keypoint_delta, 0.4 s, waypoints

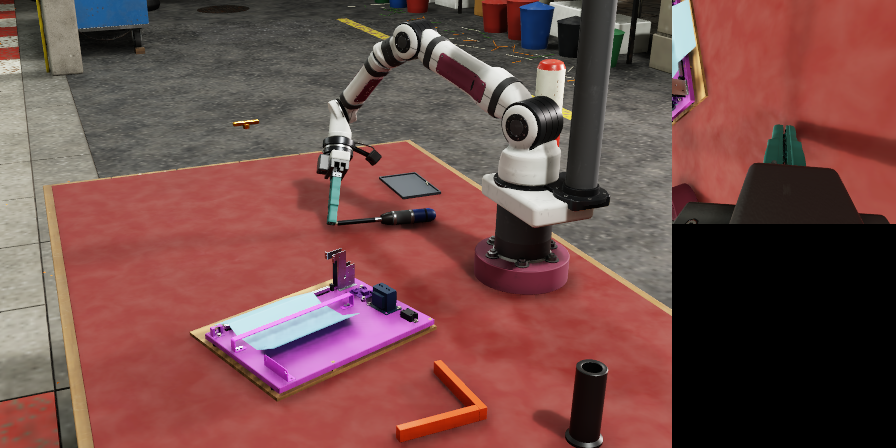R -19 672 1641, -10 77 -63, -19 60 78, 2. Camera 1456, -1 38 92, 100 2 0

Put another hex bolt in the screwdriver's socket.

R500501502502493491499503503
